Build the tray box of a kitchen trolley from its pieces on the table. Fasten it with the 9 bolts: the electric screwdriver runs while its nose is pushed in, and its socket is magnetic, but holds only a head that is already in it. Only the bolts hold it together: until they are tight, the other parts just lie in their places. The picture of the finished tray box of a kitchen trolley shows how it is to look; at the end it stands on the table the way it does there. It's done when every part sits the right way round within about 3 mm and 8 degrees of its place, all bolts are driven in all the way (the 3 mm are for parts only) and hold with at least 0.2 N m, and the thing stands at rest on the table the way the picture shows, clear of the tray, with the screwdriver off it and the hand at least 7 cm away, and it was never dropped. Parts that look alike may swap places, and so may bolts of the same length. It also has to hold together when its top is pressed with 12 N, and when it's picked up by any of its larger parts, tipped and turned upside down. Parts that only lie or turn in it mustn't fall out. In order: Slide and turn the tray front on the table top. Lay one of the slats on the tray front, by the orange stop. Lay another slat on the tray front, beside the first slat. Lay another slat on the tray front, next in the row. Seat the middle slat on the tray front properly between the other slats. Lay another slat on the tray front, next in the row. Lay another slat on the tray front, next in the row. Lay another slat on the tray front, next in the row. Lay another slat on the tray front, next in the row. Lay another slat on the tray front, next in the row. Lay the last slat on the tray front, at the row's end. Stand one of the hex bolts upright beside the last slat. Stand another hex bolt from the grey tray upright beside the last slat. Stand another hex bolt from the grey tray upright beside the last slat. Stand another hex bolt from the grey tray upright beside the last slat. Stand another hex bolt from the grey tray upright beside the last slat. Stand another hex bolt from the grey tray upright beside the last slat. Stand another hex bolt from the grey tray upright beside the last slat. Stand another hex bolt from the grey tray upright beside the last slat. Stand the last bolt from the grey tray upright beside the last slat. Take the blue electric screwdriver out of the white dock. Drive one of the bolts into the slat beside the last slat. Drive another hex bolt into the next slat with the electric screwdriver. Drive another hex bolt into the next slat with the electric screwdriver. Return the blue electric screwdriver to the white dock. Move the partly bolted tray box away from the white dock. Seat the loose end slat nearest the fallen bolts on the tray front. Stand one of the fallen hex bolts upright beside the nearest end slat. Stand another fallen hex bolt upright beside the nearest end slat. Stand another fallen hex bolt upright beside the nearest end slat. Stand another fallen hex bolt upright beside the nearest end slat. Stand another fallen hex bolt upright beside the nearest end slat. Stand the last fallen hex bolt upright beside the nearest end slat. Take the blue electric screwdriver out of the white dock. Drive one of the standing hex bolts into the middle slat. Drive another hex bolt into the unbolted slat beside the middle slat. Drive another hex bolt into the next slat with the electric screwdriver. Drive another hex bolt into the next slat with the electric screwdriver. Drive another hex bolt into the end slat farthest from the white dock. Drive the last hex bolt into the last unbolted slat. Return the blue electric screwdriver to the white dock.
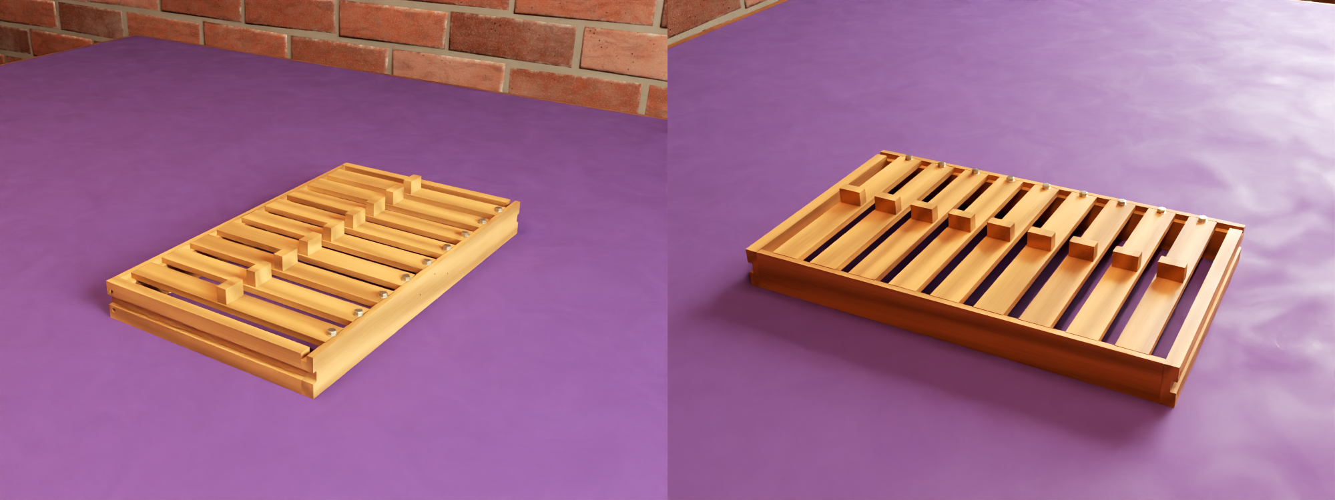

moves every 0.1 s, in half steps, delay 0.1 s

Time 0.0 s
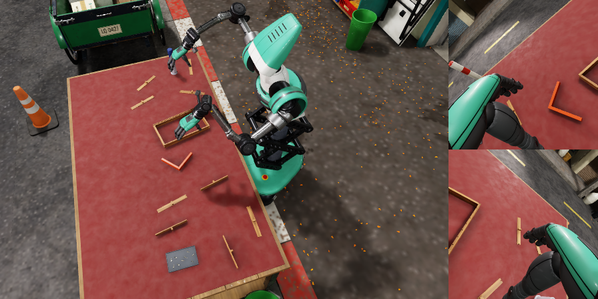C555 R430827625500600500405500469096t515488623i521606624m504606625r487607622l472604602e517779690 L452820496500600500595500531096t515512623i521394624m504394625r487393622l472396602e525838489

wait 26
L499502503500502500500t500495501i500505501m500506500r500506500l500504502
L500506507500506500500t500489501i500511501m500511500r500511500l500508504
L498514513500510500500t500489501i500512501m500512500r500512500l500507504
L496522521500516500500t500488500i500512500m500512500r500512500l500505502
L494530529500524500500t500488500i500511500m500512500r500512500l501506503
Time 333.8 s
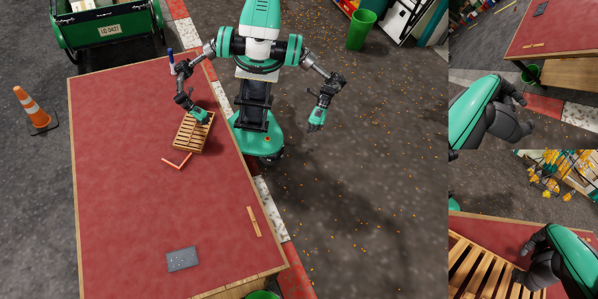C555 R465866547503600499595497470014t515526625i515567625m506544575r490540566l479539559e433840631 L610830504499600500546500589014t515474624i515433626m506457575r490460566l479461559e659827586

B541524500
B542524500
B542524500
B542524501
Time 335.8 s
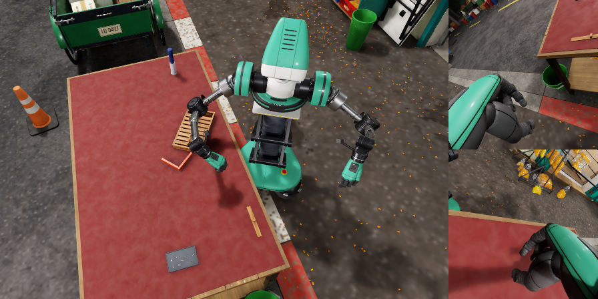C555 R490867470503600499595497470014t515526625i515567625m506544575r490540566l479539559e458840555 L635830428499600500546500589014t515474624i515433626m506457575r490460566l479461559e684827510

hold
hold
hold
hold
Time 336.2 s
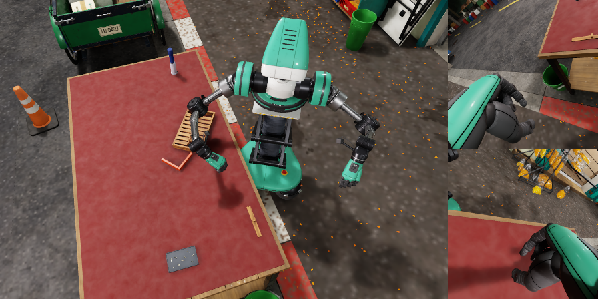C555 R490866470503600499595497470014t515526625i515567625m506544575r490540566l479539559e458840554 L635830428499600500546500589014t515474624i515433626m506457575r490460566l479461559e684827509

hold
hold
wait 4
R502500496500502500500
R507500489500504500500
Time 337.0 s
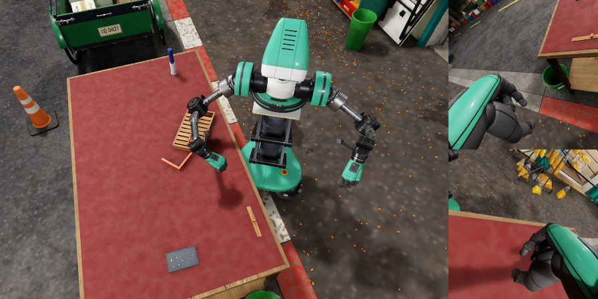C555 R490867470503600499595497470014t515526625i515567625m506544575r490540566l479539559e458840554 L635830427499600500546500589014t515474624i515433626m506457575r490460566l479461559e684827509

R517500477500510500500
R528502461500516500500
R537504448500522500500
R546504436499528498500
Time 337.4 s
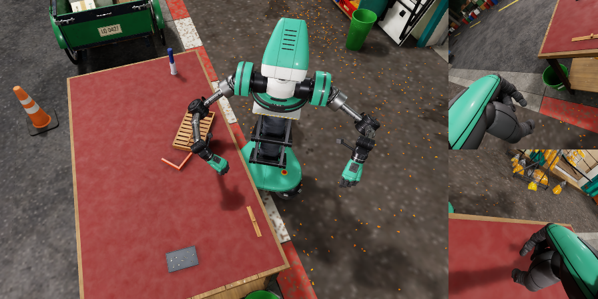C555 R494867465503600499593497463014t515526625i515567625m506544575r490540566l479539559e460841551 L635830427499600500546500589014t515474624i515433626m506457575r490460566l479461559e684827509

R550504430497532499500
R551504424497534499500
R551504424497534499500
R553506423497534499500
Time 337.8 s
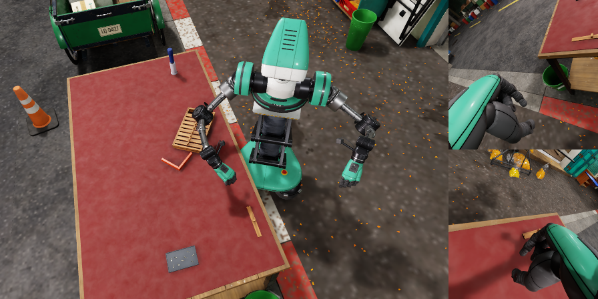C555 R504868450503600498582496444014t515526625i515567625m506544575r490540566l479539559e467843541 L635830427499600500546500589014t515474624i515433626m506457575r490460566l479461559e684827509

R553506423497534499500
R551504424498534501500
R552504426498534501500
R554504425497534499500
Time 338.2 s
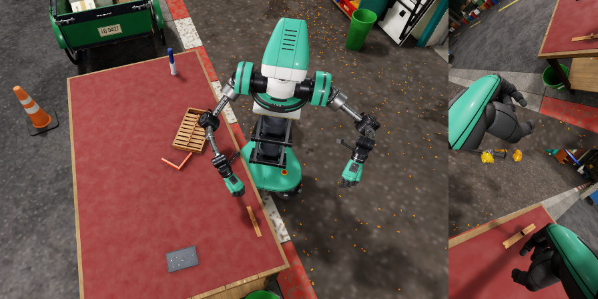C555 R515869433503600497566496425014t515526625i515567625m506544575r490540566l479539559e477843530 L635830427499600500546500589014t515474624i515433626m506457575r490460566l479461559e684827509

R554506425497534499500
R552506426496534500500
R548506431496532500500
R544504440498528501500
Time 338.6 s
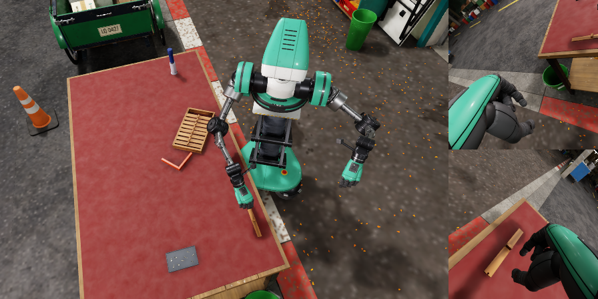C555 R526871417503600496545495411014t515526625i515567625m506544575r490540566l479539559e489841519 L635830427499600500546500589014t515474624i515433626m506457575r490460566l479461559e684827509

R535502452498522501500
R523502468497514502500
R511502482497508502500
R503502494
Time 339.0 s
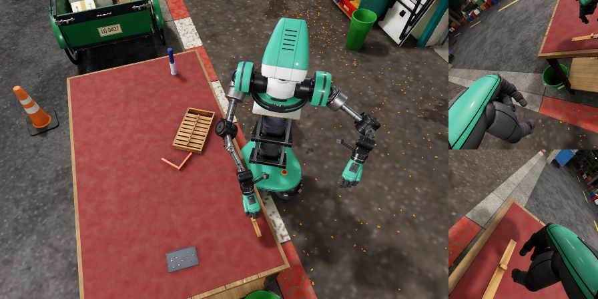C555 R534872407502600495531495405014t515526625i515567625m506544575r490540566l479539559e500837511 L635830427499600500546500589014t515474624i515433626m506457575r490460566l479461559e684827509

R502500499499502498500
hold
R498500501500500500500
R498500501
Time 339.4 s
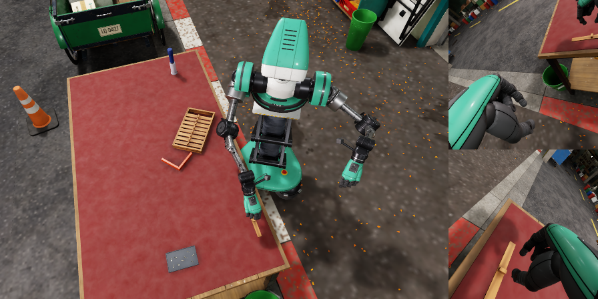C555 R535872406502600494529494404014t515526625i515567625m506544575r490540566l479539559e501837511 L635830427499600500546500589014t515474624i515433626m506457575r490460566l479461559e684827509

hold
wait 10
R500504500t500502500
R500514500t500507498i500496499m500500499
R500528500500502500500t501512497i501491498m500500497r500500497l500500498
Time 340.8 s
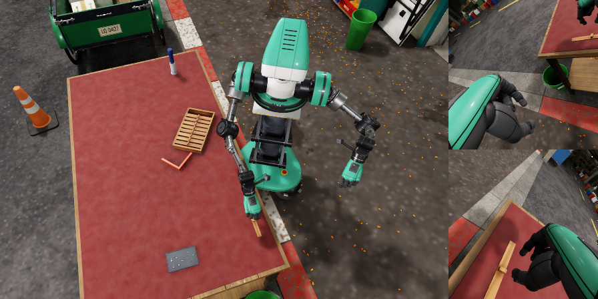C555 R535873406502600494529494404013t515527625i515567625m506544575r490540566l479539559e501837511 L635830427499600500546500589014t515474624i515433626m506457575r490460566l479461559e684827509

R500546500t501514496i501488497l501500497
R500556500m500500497r500500497
R500552500t499491502i499507502m500500502r500500502l500500502
R501540502m500500502r500500502
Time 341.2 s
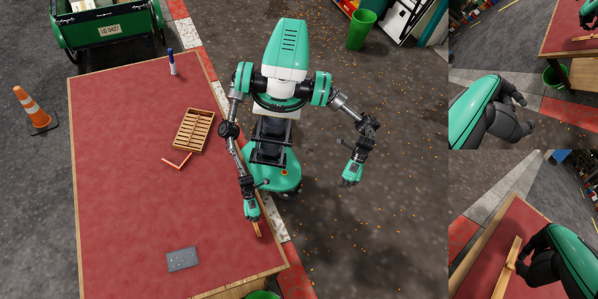C555 R535883406502600495528494404000t516541621i517555622m506544571r490540563l480539556e503839512 L635830427499600500546500589014t515474624i515433626m506457575r490460566l479461559e684827509

R500526500t499489503r500500502
R500518500m500500501r500500502l500500501
R500516500
R498514501
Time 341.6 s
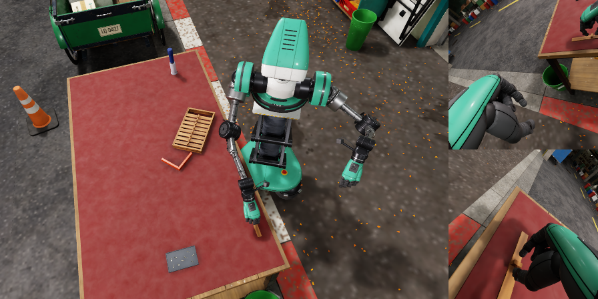C555 R535888405502600494528494404011t515528624i515565625m506544574r490540566l479539559e504841512 L635830427499600500546500589014t515474624i515433626m506457575r490460566l479461559e684827509

R500508500
R501504502
hold
hold
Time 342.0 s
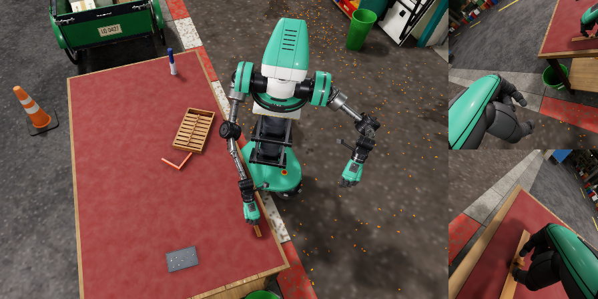C555 R535890406502600494528494404011t514528624i515565625m506544574r490540566l479539559e505841513 L635830427499600500546500589014t515474624i515433626m506457575r490460566l479461559e684827509

Rt501500500
hold
Rt501501500
Rt501505500i500496500
hold
Ri500496500
Rt500504500i500496500
Rt500504500i500496500
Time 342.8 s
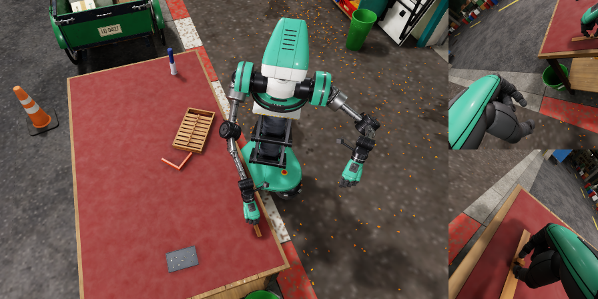C555 R535890406502600494528494404005t515533624i516561625m506544574r490540566l479539559e505842513 L635830427499600500546500589014t515474624i515433626m506457575r490460566l479461559e684827509

Rt500504500i501495500
Rt500505500i501495500
Rt500505500i500500499
Rt500503500i500501500
